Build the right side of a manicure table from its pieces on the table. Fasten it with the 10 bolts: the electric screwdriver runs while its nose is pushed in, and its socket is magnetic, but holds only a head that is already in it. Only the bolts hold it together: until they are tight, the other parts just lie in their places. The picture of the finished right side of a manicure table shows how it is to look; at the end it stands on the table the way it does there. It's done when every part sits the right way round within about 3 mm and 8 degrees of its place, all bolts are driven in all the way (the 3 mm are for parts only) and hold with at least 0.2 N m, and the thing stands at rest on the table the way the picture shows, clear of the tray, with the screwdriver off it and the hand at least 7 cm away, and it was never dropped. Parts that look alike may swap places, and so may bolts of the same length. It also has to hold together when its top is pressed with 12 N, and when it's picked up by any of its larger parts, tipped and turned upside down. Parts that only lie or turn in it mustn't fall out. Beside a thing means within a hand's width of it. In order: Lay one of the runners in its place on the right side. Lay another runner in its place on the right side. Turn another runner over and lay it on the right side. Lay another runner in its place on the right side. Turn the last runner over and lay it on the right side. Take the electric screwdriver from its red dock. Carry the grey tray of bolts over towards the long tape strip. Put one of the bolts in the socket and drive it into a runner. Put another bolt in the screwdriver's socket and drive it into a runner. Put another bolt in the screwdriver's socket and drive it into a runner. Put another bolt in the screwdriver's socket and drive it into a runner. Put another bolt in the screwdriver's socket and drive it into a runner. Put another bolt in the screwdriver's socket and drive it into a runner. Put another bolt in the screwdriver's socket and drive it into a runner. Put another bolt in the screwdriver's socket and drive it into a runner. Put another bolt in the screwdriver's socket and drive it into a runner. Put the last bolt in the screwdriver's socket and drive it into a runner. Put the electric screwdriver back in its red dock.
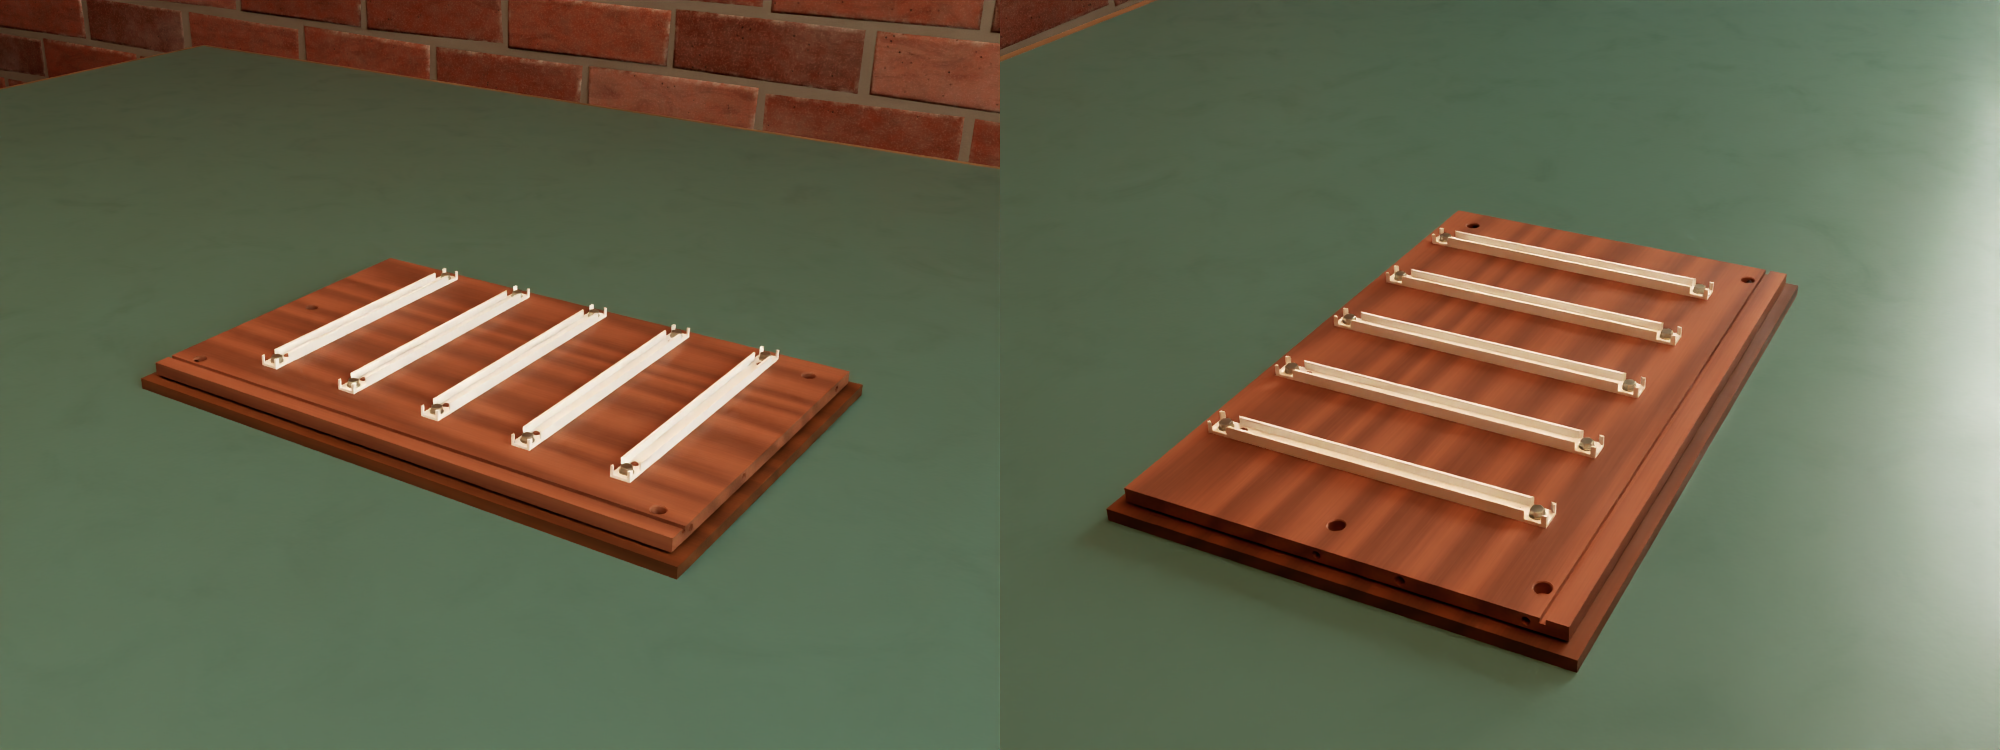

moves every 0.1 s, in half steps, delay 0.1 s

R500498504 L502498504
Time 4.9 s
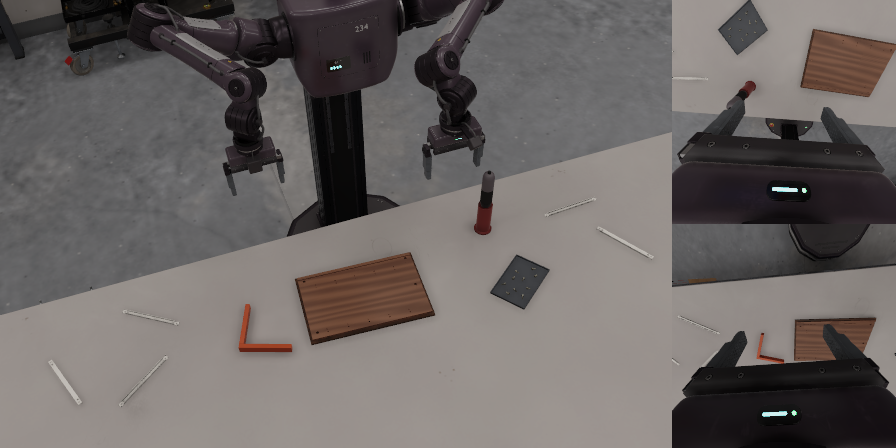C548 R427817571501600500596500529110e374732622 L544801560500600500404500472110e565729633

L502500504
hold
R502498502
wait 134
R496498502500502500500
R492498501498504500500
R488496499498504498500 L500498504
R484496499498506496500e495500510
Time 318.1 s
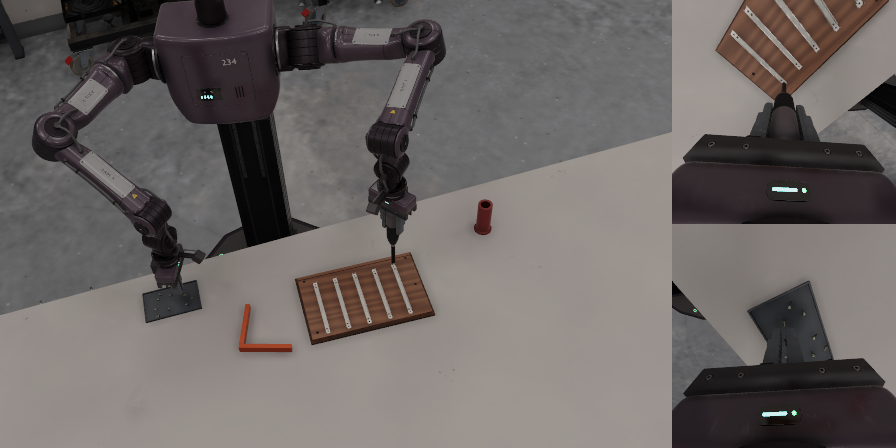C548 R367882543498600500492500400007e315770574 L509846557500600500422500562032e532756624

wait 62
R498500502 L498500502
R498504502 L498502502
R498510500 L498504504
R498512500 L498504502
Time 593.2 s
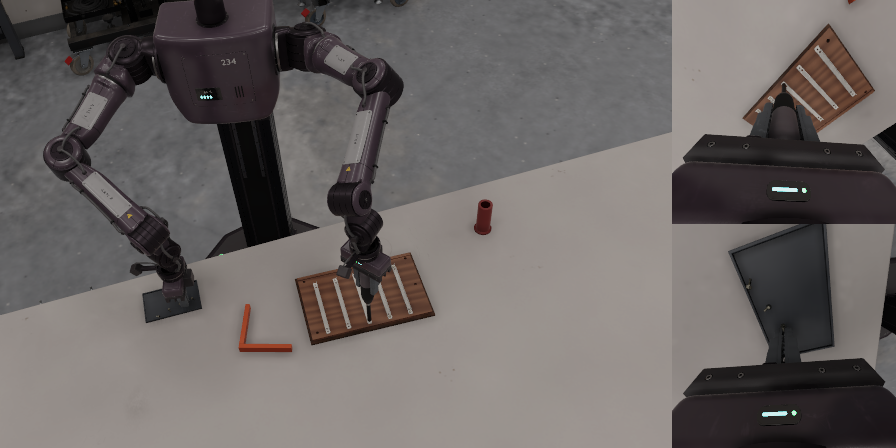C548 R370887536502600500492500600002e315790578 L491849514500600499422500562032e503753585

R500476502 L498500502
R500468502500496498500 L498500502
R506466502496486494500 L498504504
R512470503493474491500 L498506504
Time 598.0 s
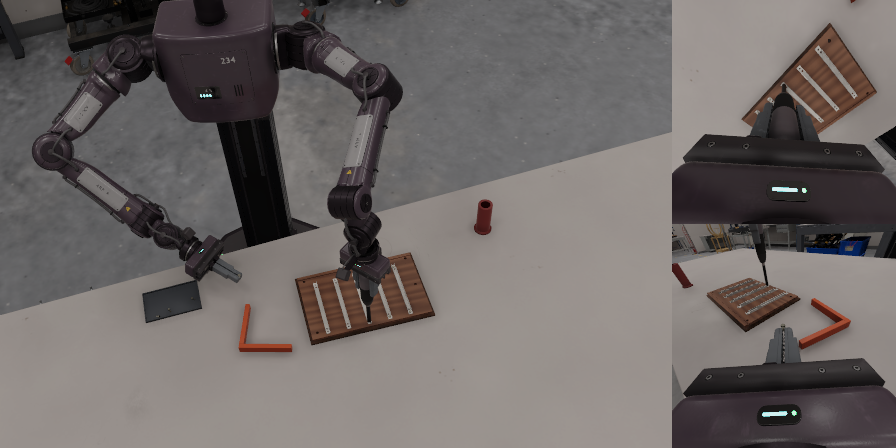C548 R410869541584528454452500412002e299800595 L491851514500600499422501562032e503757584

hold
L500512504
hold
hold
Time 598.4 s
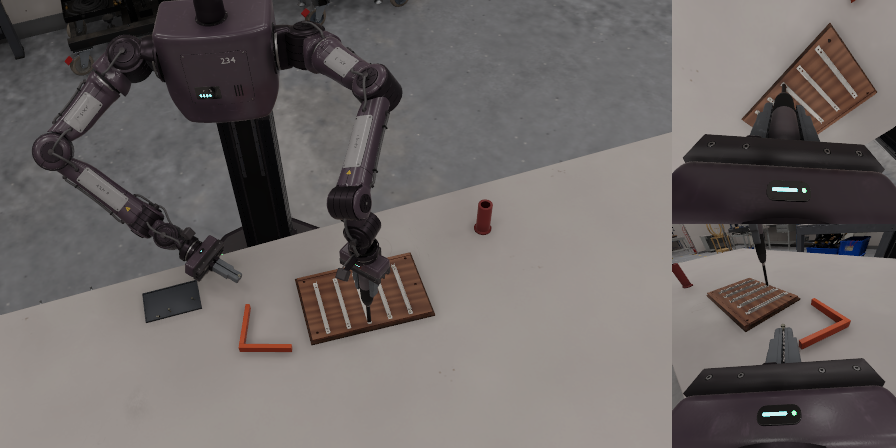C548 R410869541584528454452500412002e299800595 L491851514500600499422501562032e503757584

hold
hold
hold
hold
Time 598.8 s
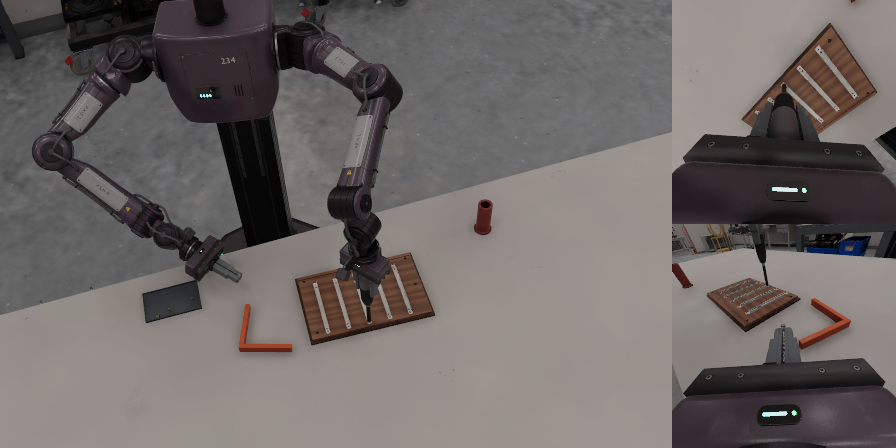C548 R410869541584528454452500412002e299800595 L491851514500600499422501562032e503757584

hold
hold
hold
hold
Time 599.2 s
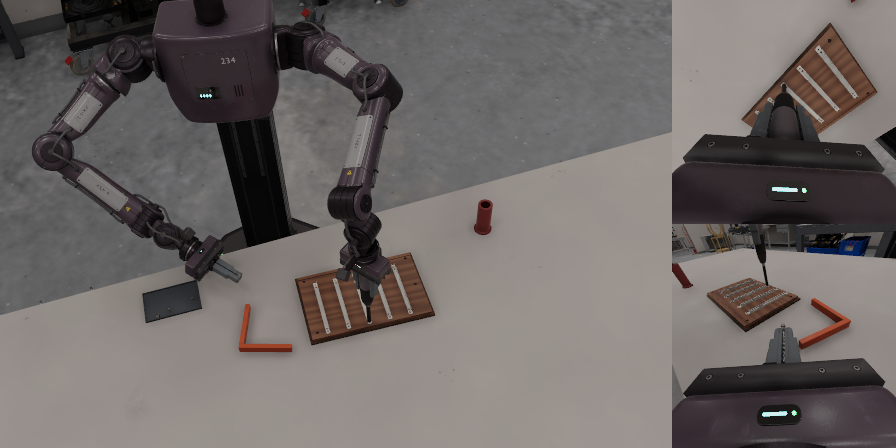C548 R410869541584528454452500412002e299800595 L491851514500600499422501562032e503757584

hold
hold
hold
hold
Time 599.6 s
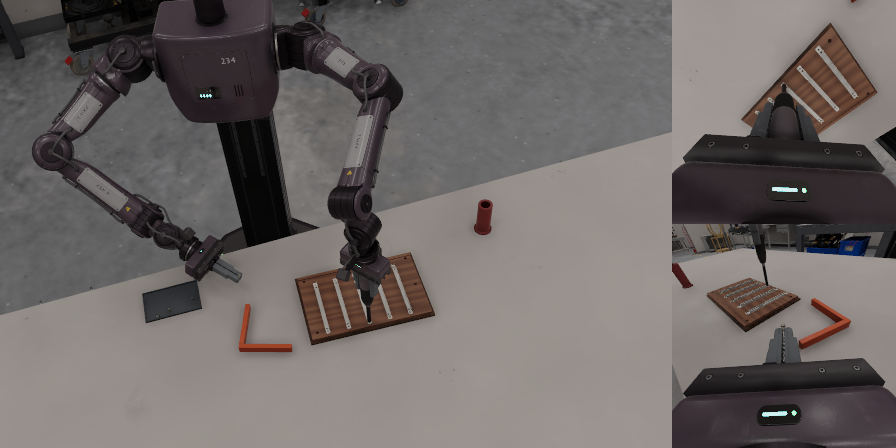C548 R410869541584528454452500412002e299800595 L491851514500600499421501561032e503757584

hold
hold
hold
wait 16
L496506504498502498500
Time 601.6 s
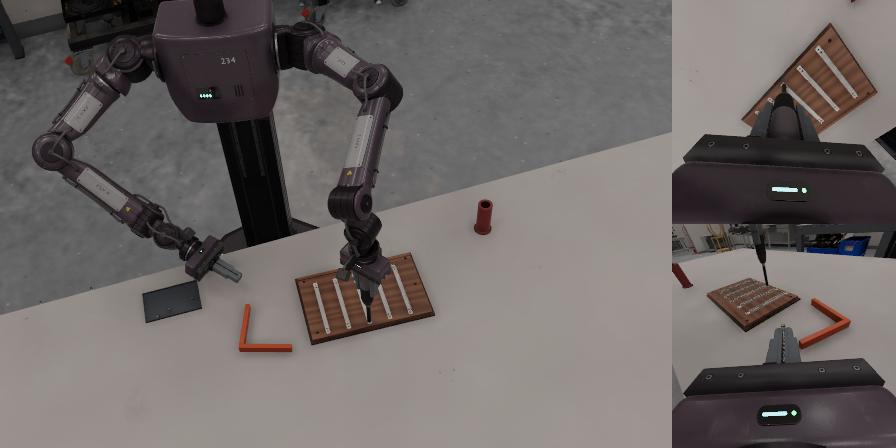C548 R410869541584528454452500412002e299800595 L491851514500600499422501562032e503757584

L490502505498502494500
L485502507495500488500
L477504510493500483500
L473506512490500479500
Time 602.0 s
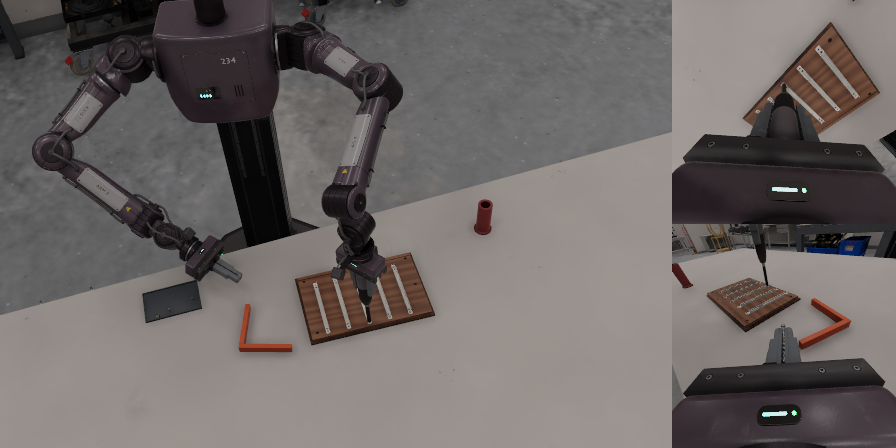C548 R410869541584528454452500412002e299800595 L489851514506600497422506562032e503756584

L471510512490500477500
L469510511492500477500
L467512511492502477500
R500500500 L471512512492502479500
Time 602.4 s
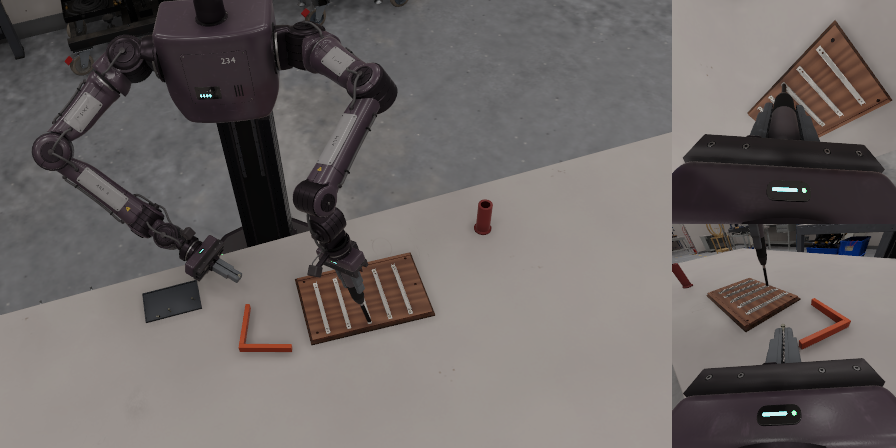C548 R410869541584528454452500412002e299800595 L483852516525596491425525561032e498755582

L475510510493500483500
L481502510493500489500
L483490509496502494500e481492493
L475470512500502506500
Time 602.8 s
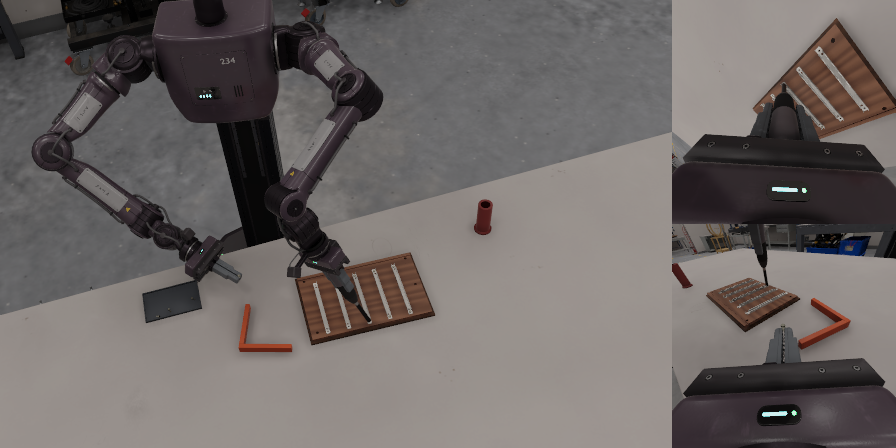C548 R410869541584528454452500412002e299800595 L477853518540591486430540559032e491755578

R500498504498500500500 L461450517505500514500e501470508
L448438522508498519500e497456510
L430434526508500525500e491448513
L420432527510500529500e495454514
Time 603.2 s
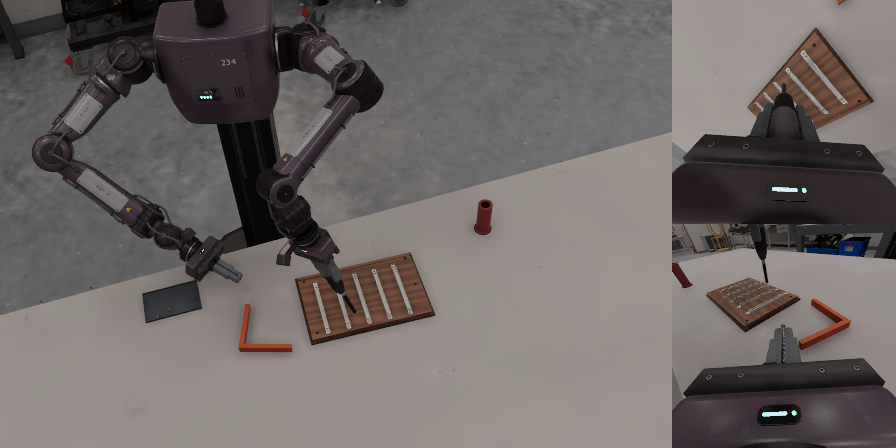C548 R410869541584528454452500412002e299800596 L469844521531594488427532561032e492748580

L416432531511500531500e499464514
R500498500 L416438531510500529500e493464513
L414448533508500525500
L410462533505500518500e480488496
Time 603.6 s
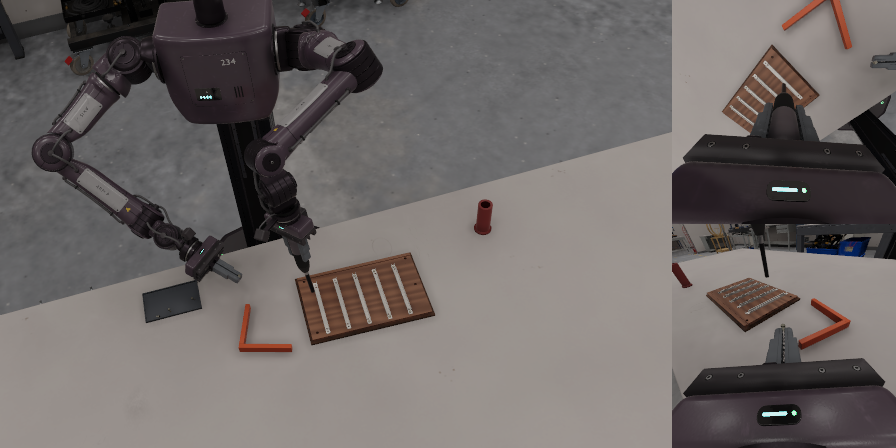C548 R410869541584528454452500412002e299800596 L451830527509599496423510563031e491738584

L404476534505500512500
L400488534502500506500e449486486
L405498536e439482487
L413500535
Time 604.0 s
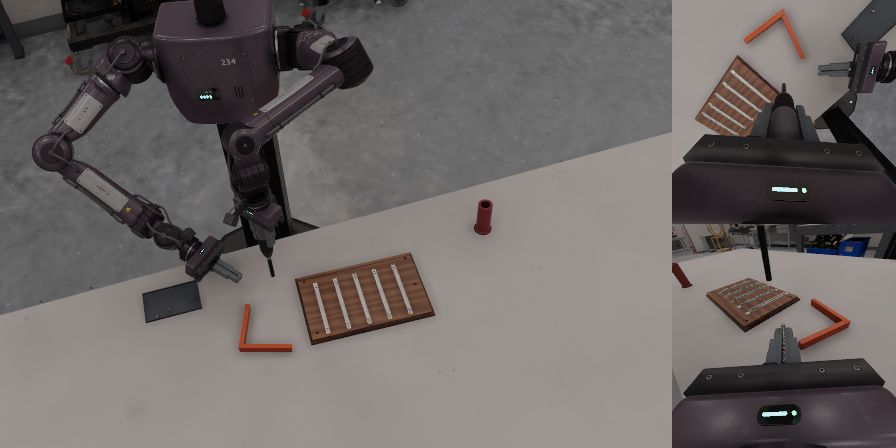C548 R410869541584528454452500412002e299800595 L430825534500600499422500563031e485735582

L420500533
L440504523
L461508515
L481508508e479504494
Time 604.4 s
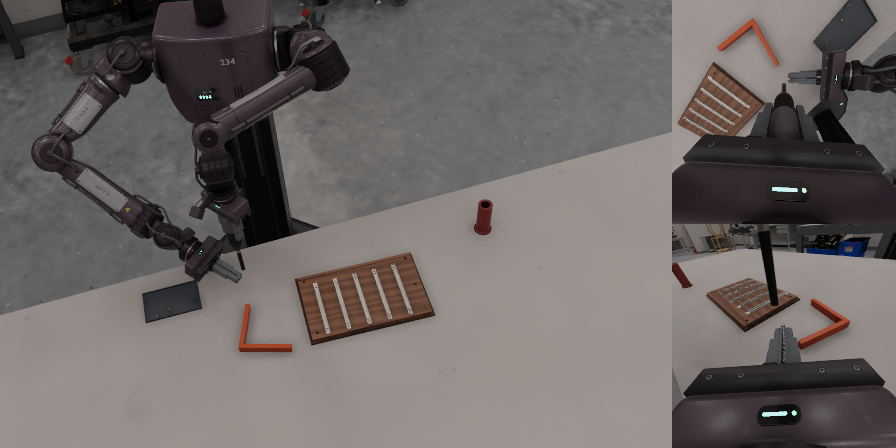C548 R409869541584528454452500412002e299800595 L412826541500600499422501563031e474735579

L494508504
L500506502
hold
L502500502
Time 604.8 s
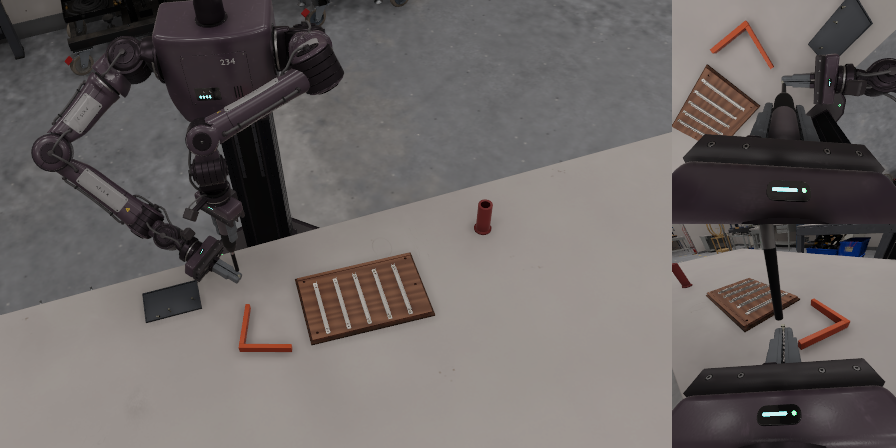C548 R410869541584528454452500412002e299800595 L409828541500600499422500563031e471736578

hold
hold
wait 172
L502498502
L504502500
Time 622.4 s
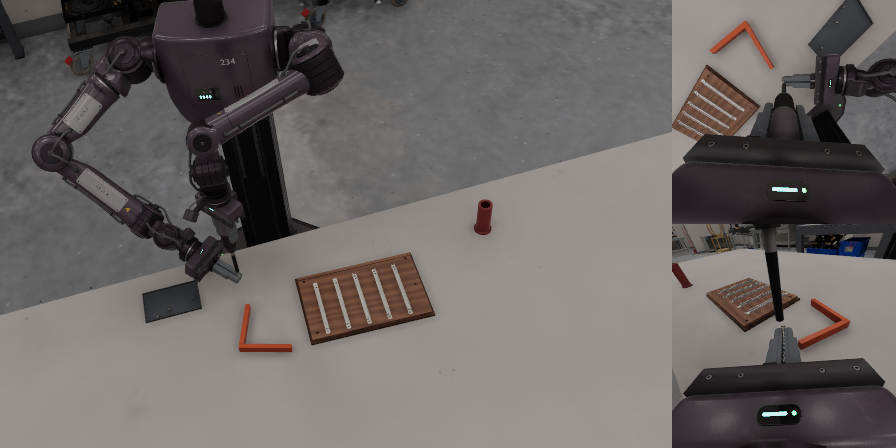C548 R410869541584528454452500412002e299800595 L409828541500600499422500563031e471736578

L504506498
L504506498
L504506500
L502506502
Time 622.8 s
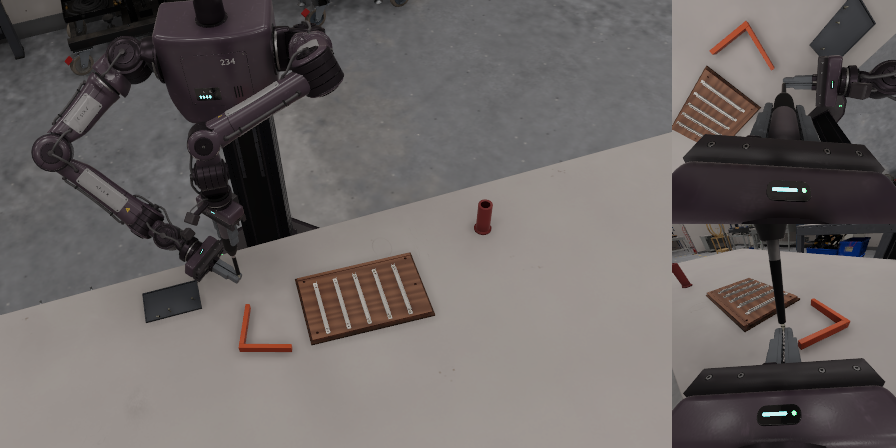C548 R410869541584528454452500412002e299800595 L409830540500600499422500563031e471737578

L502504502
L502502502
hold
hold
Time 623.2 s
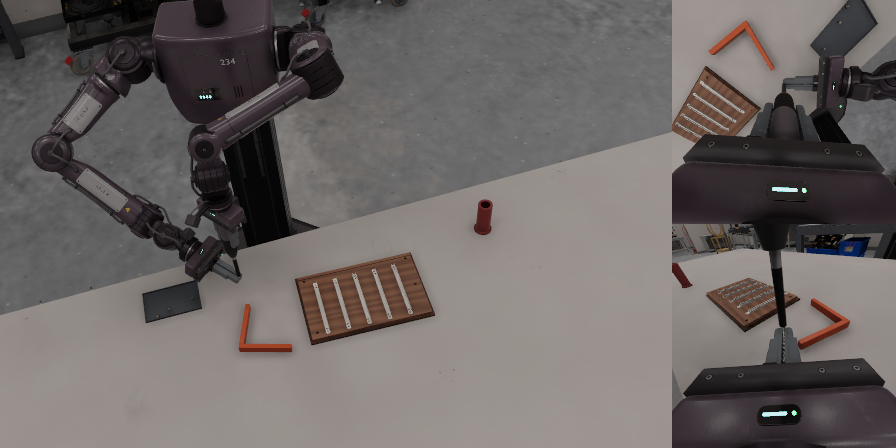C548 R410869541584528454452500412002e299800595 L410832540500600499422500563031e471738577

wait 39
L500498504
hold
L500500502
L502498502500506502500
L502498502500518502500
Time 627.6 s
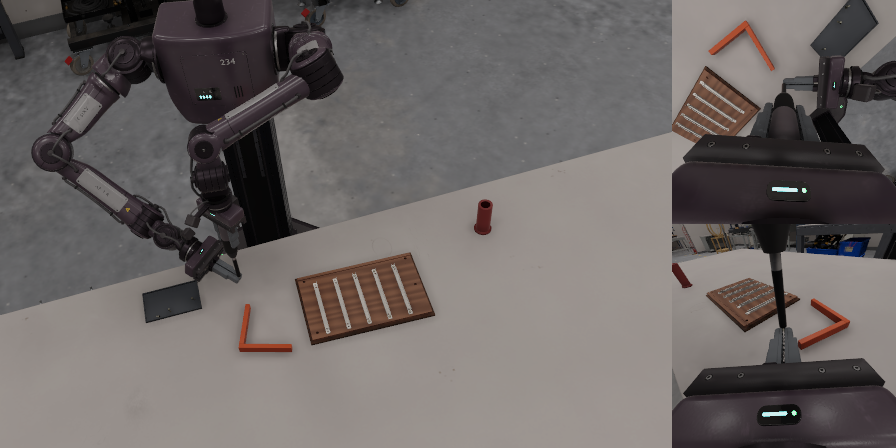C548 R409869541584528454452500412002e299800595 L409832540500600499422501563031e471738577

L502498502500524500500
L500498504500526500500
L500498504498528500500
L500498504498528502500e492490505
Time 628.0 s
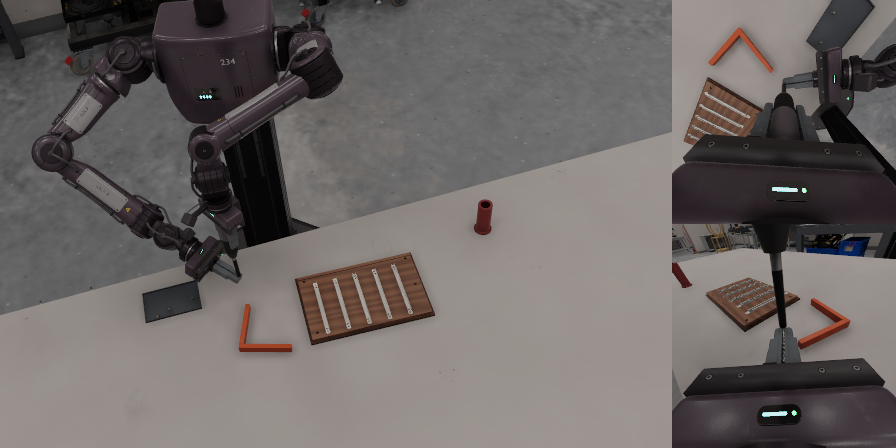C548 R410869541584528454452500412002e299800595 L409832540500600499433500574031e471737577

L502498502500526502500
L502498502500526500500
R502496502 L500498502500526500500
L500498504500526502500
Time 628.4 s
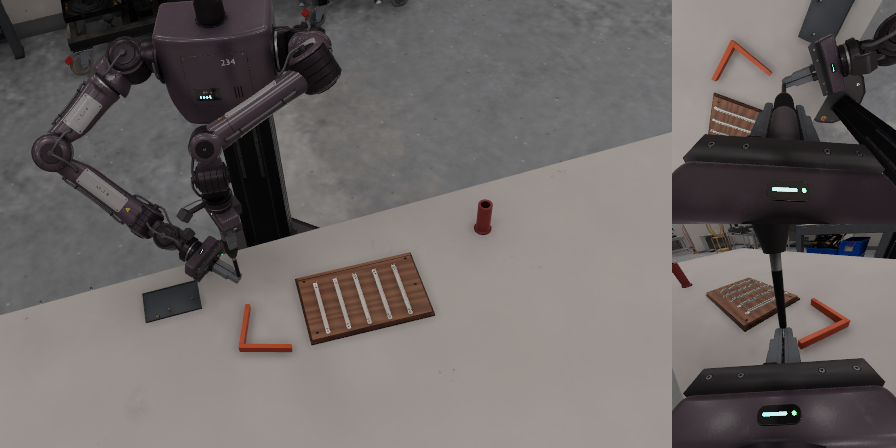C548 R409869541584528454452500412002e299800595 L409832540499600499450500587031e470735578

L502498504498528502500
L502498504498528502500
L502498502500526500500
L502498502500526500500
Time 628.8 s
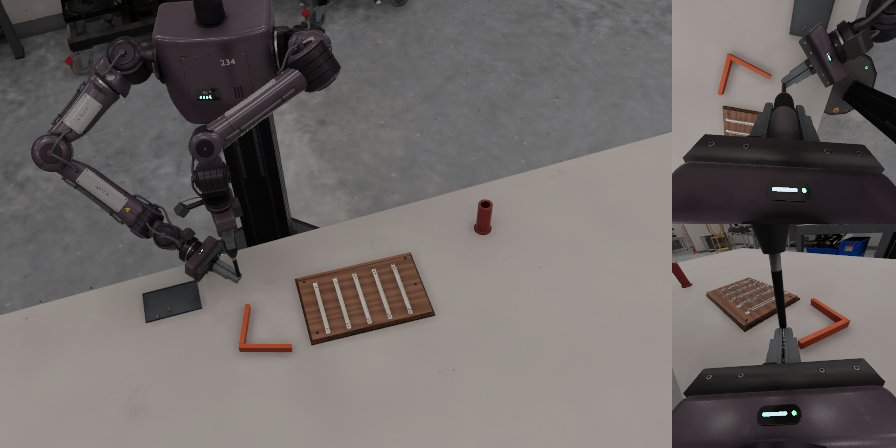C548 R409869541584528454452500412002e298800595 L409832540499600499470500595031e470734579

L502498502500526502500
L502498502500526502500
L502498504500526500500
L500498504498526500500e488490503
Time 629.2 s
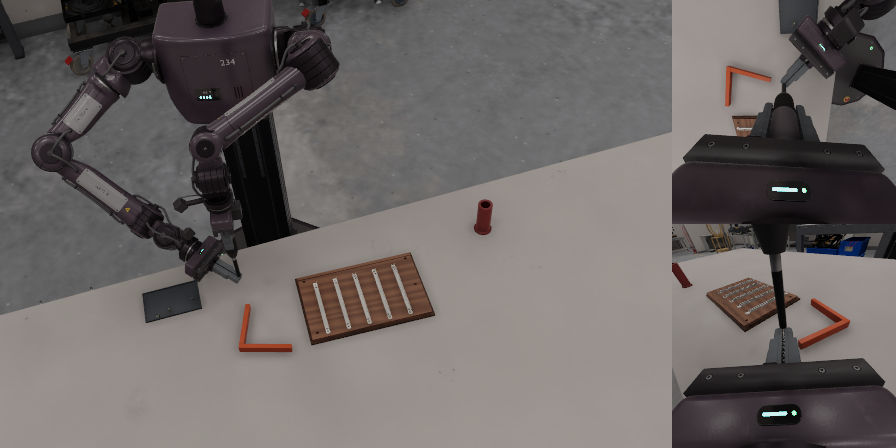C548 R410869541584528454452500412002e298800595 L409832540499600500490500600031e469733579

L500498504500526500500
L500498504500528500500
L500498502500528502500
L502498502500526502500
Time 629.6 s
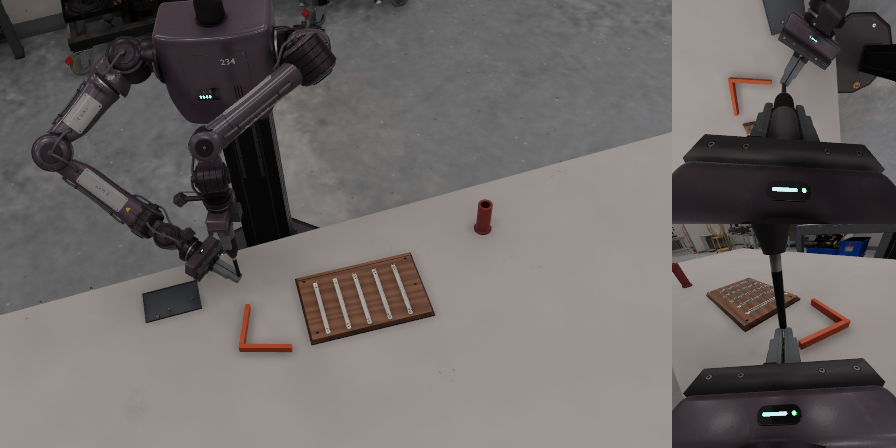C548 R410869541584528454452500412002e299800595 L409832541499600500511500599031e467730580

hold
L502498504500490500500
L502498504500482500500
L502498502500496502500
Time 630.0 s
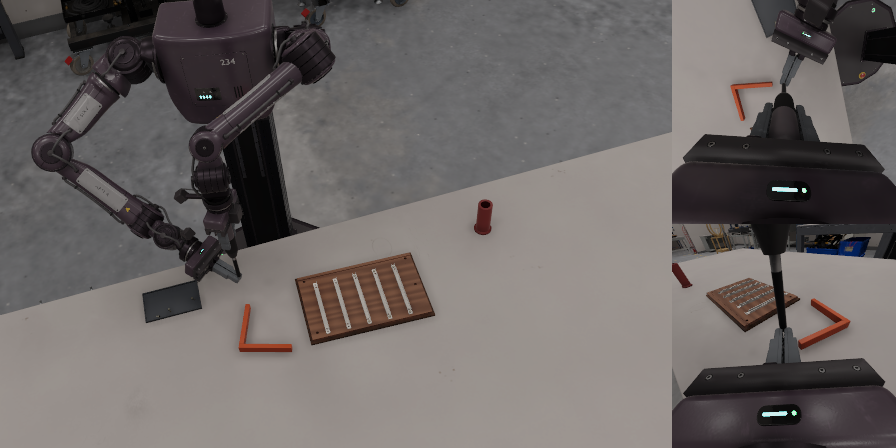C548 R410869541584528454452500412002e299800595 L409832541499600500519500598031e467730581

L502498502500506502500
hold
hold
hold
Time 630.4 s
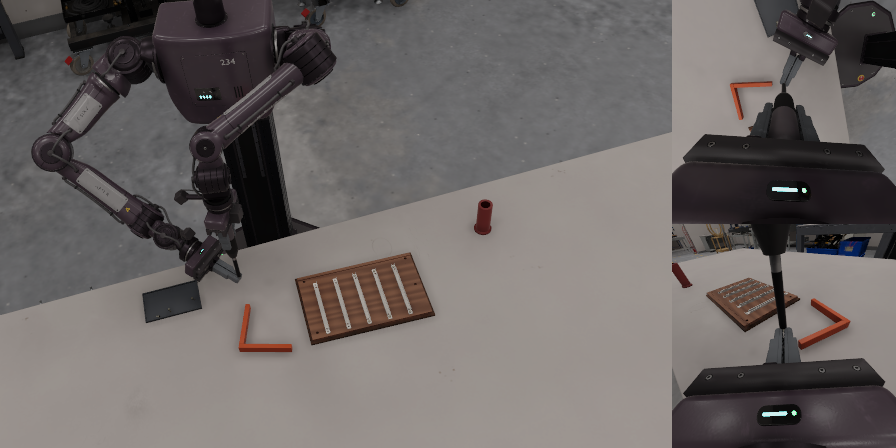C548 R410869541584528454452500412002e299800595 L409832540499600500518500598031e467730580

hold
hold
hold
hold
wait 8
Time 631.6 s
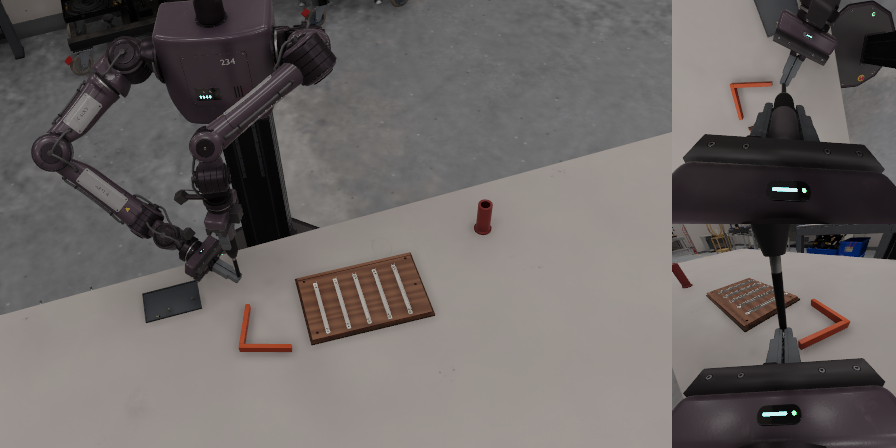C548 R410869541584528454452500412002e299800595 L409832541499600500518500598031e467730580

hold
hold
hold
hold
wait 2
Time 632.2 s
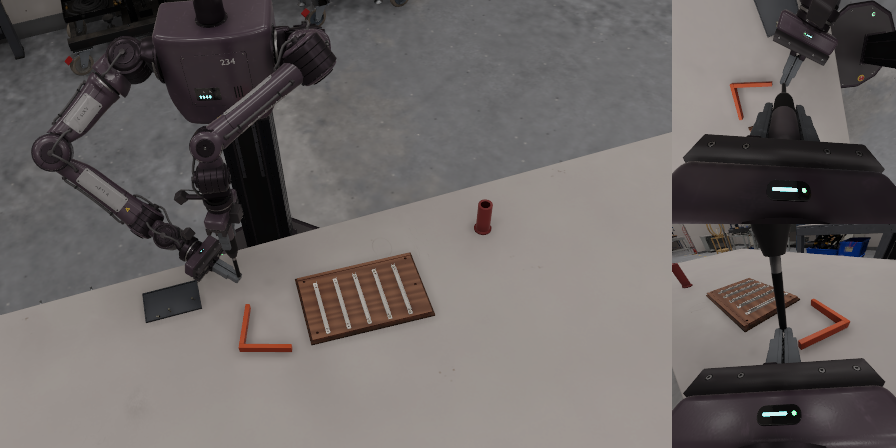C548 R409869541584528454452500412002e299800596 L409832541499600500518500598031e467730580

hold
hold
hold
hold
hold
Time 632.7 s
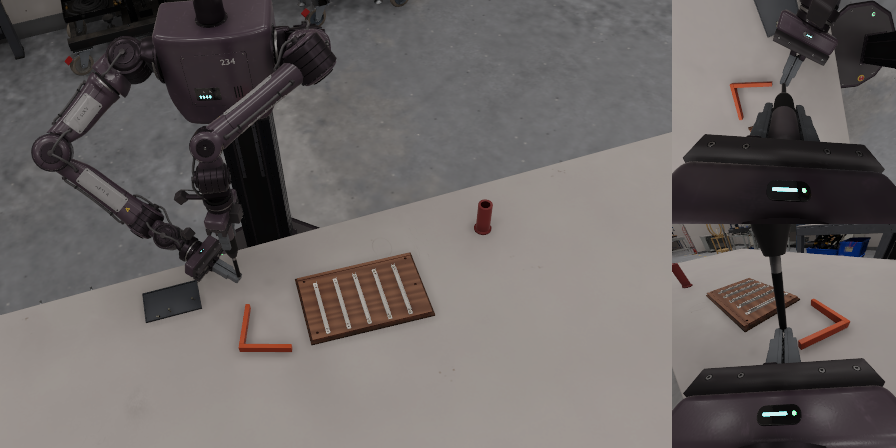C548 R409869541584528454452500412002e299800596 L409832541499600500518500598031e467730580

hold
hold
hold
hold
hold
